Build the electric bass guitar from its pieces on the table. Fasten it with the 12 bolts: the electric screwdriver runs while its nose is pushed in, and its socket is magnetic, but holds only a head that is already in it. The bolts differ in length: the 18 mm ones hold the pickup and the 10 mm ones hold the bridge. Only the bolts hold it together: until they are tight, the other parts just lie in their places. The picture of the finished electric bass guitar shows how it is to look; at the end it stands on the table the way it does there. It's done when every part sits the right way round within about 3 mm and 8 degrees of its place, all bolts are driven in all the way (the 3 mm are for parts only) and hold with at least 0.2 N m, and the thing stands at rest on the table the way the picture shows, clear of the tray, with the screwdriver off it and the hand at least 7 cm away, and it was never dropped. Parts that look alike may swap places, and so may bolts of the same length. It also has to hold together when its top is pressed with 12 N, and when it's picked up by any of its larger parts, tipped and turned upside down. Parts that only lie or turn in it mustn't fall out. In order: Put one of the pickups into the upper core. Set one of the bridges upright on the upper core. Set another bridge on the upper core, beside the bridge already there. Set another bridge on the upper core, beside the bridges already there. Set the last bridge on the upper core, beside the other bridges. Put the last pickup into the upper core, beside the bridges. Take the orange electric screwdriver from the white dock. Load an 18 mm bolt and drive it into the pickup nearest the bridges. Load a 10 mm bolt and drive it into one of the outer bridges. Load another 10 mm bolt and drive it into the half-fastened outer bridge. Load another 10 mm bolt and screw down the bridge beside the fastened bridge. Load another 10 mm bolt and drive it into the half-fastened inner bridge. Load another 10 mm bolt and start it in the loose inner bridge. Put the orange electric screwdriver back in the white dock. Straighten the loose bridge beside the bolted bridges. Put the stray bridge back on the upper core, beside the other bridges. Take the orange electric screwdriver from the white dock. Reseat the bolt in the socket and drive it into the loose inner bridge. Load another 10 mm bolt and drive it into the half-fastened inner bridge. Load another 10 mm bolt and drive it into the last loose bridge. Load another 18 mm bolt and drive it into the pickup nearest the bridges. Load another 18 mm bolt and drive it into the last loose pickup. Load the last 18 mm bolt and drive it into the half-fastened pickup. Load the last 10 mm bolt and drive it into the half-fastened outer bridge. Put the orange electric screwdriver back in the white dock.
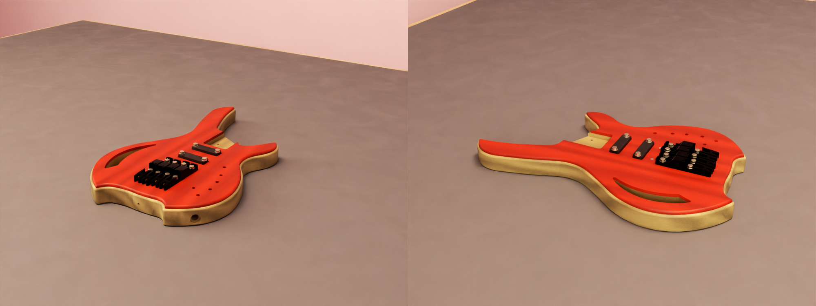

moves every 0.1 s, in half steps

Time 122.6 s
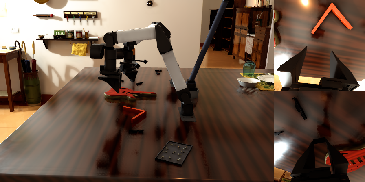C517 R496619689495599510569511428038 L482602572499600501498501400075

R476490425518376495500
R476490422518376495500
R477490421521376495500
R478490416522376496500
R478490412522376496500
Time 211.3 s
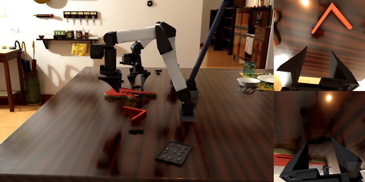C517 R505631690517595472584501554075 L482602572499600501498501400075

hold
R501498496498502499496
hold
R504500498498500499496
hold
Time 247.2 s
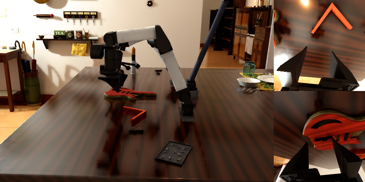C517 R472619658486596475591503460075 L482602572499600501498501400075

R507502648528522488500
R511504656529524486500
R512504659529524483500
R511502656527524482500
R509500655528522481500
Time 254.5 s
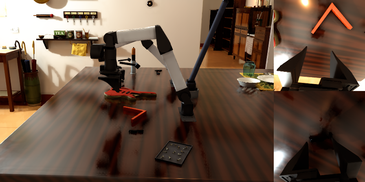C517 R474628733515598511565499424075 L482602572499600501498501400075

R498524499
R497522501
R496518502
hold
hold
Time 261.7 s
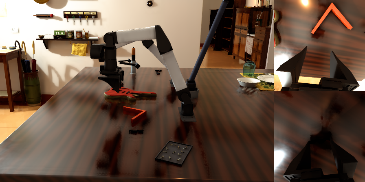C517 R473628733510599509564501423063 L482602572499600501498501400075

R431458469464532584500
R421456467458534600500
R422458465450532607500
R426462466449530608500
R440472468449524601500
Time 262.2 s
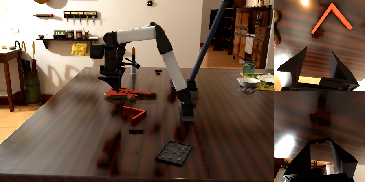C517 R471622729465593491545508411063 L482602572499600501498501400075

R454484471453518592500
R474500477464512570500
R495516482474508548500
R498516489484504530500
R494512491
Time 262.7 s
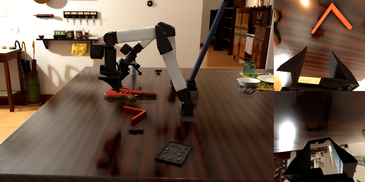C517 R473627726437575479534503406063 L482602572499600501498501400075

R486502495494500515500
R485496497
hold
hold
hold
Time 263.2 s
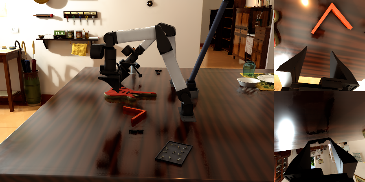C517 R473629726432570478534503406063 L482602572499600501498501400075

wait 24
R494496498
R491496499
R490498498
R492504497
R495510497
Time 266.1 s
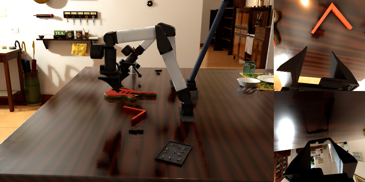C517 R472629726432570478534503406063 L482602572499600501498501400075

R497512498
R497510498
R497506498
R497504498498500503514
R497502498
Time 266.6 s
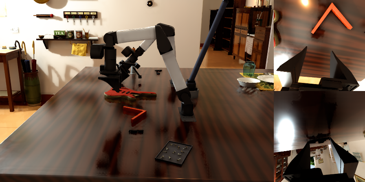C517 R472631726432570478534503406074 L482602572499600501498501400075

hold
hold
R498496496
R502494497499500502500
R516498499502500487500
R537508503511502459500
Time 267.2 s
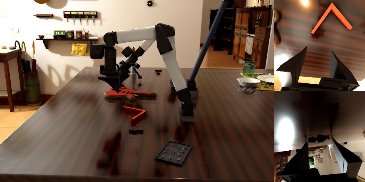C517 R472631725432569477534503406075 L482602572499600501498501400075

R549510510518502435500
R555510512526500416500
R552510509528500415500
R531506504523498431500
R523506502518500449500
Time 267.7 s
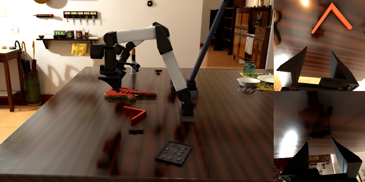C517 R470628725456589486535503406075 L482602572499600501498501400075

R522510503
hold
hold
hold
hold
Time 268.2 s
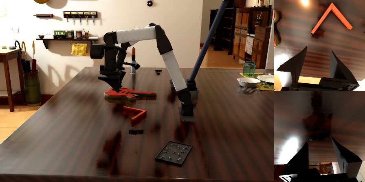C517 R472629726468594490535502406075 L482602572499600501498501400075

hold
R503502502501500498500
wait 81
R501502503
R501506503
R501510503
R502512504
R502514504
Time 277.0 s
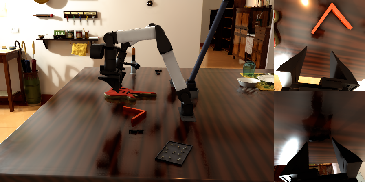C517 R473630726469595490535502406075 L482602572499600501498501400075

R501512506
R499512504
R499510504
hold
hold
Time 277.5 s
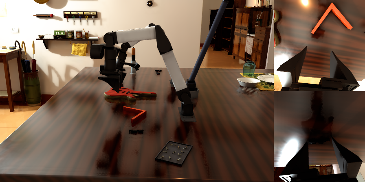C517 R474632726470595490535502406075 L482602572499600501498501400075

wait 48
R498502503
R499500502
R497500501
R497500498501498498500
R496500499501500498496
hold
R502500501501500498496
R504502501501500498496
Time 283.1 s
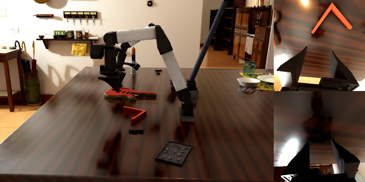C517 R473631726469595490535502406067 L482602572499600501498501400075

R504502501501500498496
R503502502501500498496
R503502502501500498496
R503500502501500498496
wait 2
R504498501
R504492501
R508480496501498498500
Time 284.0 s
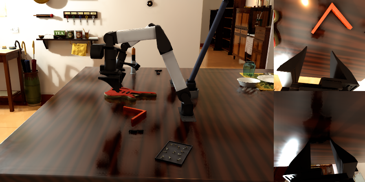C517 R473631726469595490535502406063 L482602572499600501498501400075

R512466489501496496500
R512456469499488494500
R506458439499478494500
R504464406497468493500
R502474382499460494500
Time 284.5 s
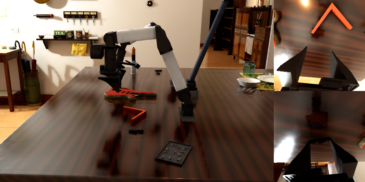C517 R472624716471595487545501411063 L482602572499600501498501400075

R499478368499454494500
R502484360500452493500
R506486358500450493500
R509490358500450493500
R515492359500450493500
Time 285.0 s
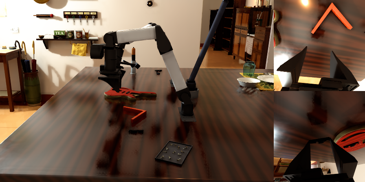C517 R470620688477595479570501429063 L482602572499600501498501400075

R519490357500450493500
R522490359500450493500
R522488359500450493500
R522492362500452493500
R520496370501456496500
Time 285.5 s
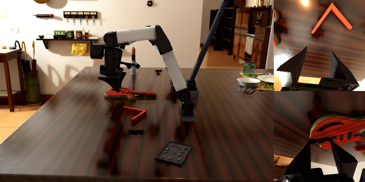C517 R471618663483595472587501451063 L482602572499600501498501400075

R519504389501464496500
R513516419501474498500
R509524452501484498500
R506524477501490498500
R501520491
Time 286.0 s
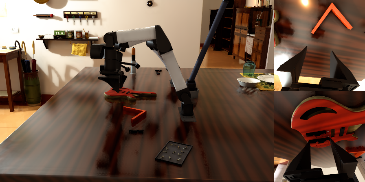C517 R473620647489595470594500466063 L482602572499600501498501400075

hold
hold
hold
hold
hold
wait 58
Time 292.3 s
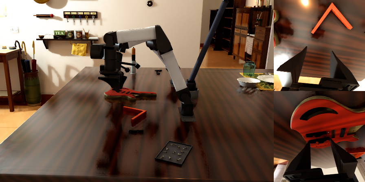C517 R473621647489595470594500466063 L482602572499600501498501400075

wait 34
R498502496497498501500
R492500494495498504500
R488500492491498506500
R490504493
R491504496
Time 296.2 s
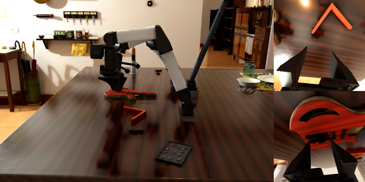C517 R473622647488594469594500466063 L482602572499600501498501400075

R492508494
R492508494
hold
R492498494495498504500
hold
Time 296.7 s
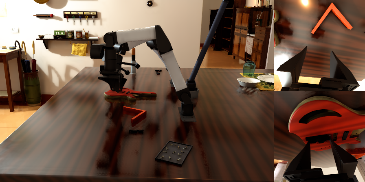C517 R472624647488594467594501466063 L482602572499600501498501400075

hold
hold
R498494496
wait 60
R499494497
R499496497
hold
R498496496
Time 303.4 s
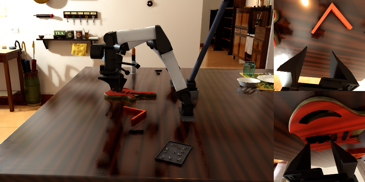C517 R472624647488594467594501466063 L482602572499600501498501400075

hold
R498494496496498502514
R498494496496498502504
hold
R499494494498498503496
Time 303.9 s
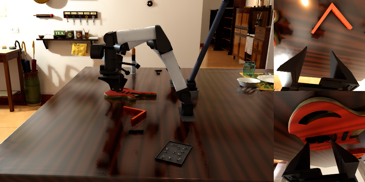C517 R473624647488594467594501466067 L482602572499600501498501400075

R498492496
R498490496
R497488498
hold
hold
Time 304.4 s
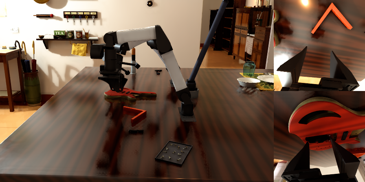C517 R473624646487593467594501467069 L482602572499600501498501400075

R497490498499498502503
hold
R498492499499498502496
hold
hold
hold
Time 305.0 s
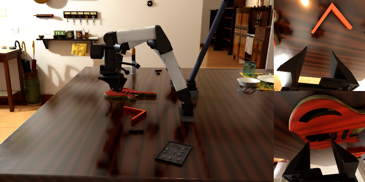C517 R472623646487593466594501467066 L482602572499600501498501400075

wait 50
R500500500
R497504501
R497506501
R499508502
R497510501
R496510499
R493506500
R490504500
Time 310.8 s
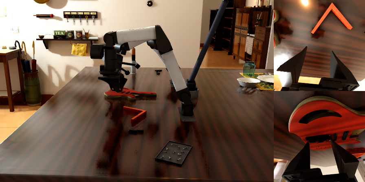C517 R472624647487593466594501467066 L482602572499600501498501400075

R490504500
R490504500
R492502502
hold
R496502502
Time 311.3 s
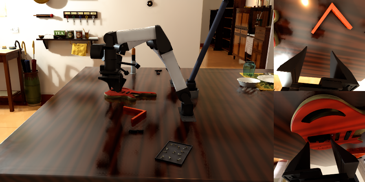C517 R471624647486593466594502467066 L482602572499600501498501400075

hold
hold
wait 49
R504502498
R507500497
R509500497
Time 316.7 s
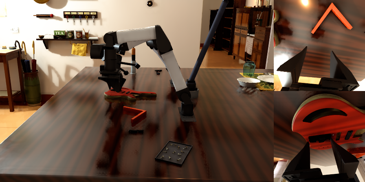C517 R470624647486593466594502467066 L482602572499600501498501400075

R509500497
R509498497
R509496494
R512496494
hold
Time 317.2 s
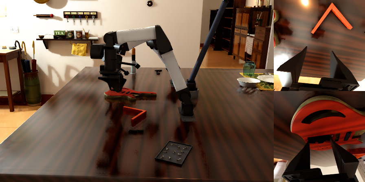C517 R472625647487593466595502468066 L482602572499600501498501400075

R509496494
hold
R505496496
hold
hold
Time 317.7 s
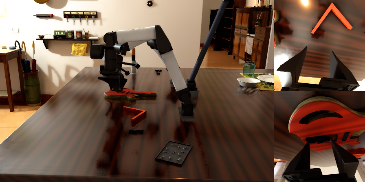C517 R473625646487593466595502468066 L482602572499600501498501400075

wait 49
R499494502
R498494503
R497494505
R498494503
R496496502
R494496501
R492498502
R492498502498500499500
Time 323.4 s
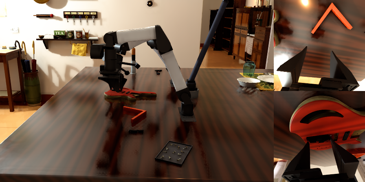C517 R471624647486593466594502467066 L482602572499600501498501400075

hold
R498504503
hold
hold
hold
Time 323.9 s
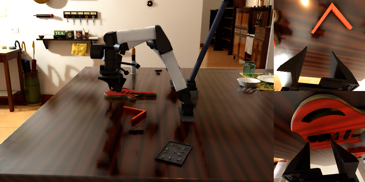C517 R471624647487593465594501467066 L482602572499600501498501400075

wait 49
R502500501
R504498501
R510494500500498500506
R512490501
R510484502
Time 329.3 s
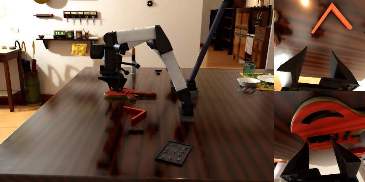C517 R472624647487593466594501467072 L482602572499600501498501400075

R504474501
R502472501
R498474499
R498478499
hold
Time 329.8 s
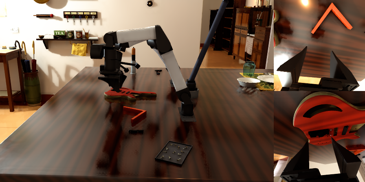C517 R471619646485592464594502467072 L482602572499600501498501400075

hold
hold
hold
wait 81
R503502502501500498500
R500494514502508501500
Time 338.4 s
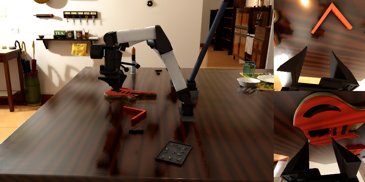C517 R471619647486593465594502467072 L482602572499600501498501400075

R496484531499518504500
R503472563499530504500
R509460592497542505500
R521460617498550503500
R535464632498554503500
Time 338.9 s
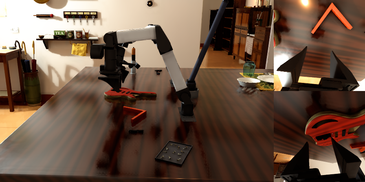C517 R474614662480593468587501450072 L482602572499600501498501400075

R546472637499556502500
R552478639499556502500
R555484638500558500500
R558488635500558500500
R563492634500558500500
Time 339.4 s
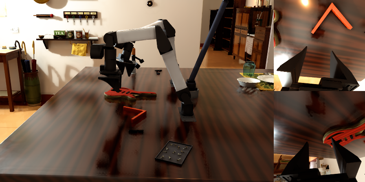C517 R486610689472593477565501424072 L482602572499600501498501400075

R569494633499558497500
R577498631501560496500
R583502630500560493500
R588508629501562491500
R590510630501562488500
